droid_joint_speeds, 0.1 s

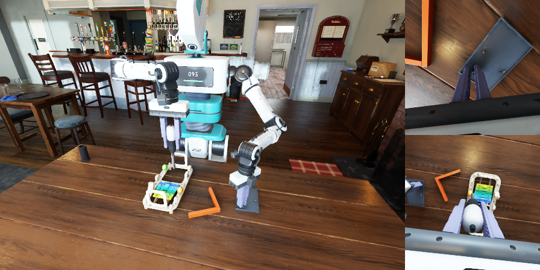R joints 100 5 -92 67 100 -93 62, 510 10 292, -1 0 -100, 0 -100 0, 34. L joints 32 37 -38 88 47 -95 74, 471 289 19, 0 0 -100, -72 70 0, 11. Torso joints 409. Base. Camera 1101 245 644, -88 -18 -45, -20 98 1

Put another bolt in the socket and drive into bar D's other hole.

[0.00, 0.00, 0.00, 0.00, 0.00, 0.00, 0.00, 0.81, 0.00, -0.03, -0.02, -0.05, -0.02, 0.03, -0.01, 0.92, 0.000, 0.000, 0.000, 0.00]
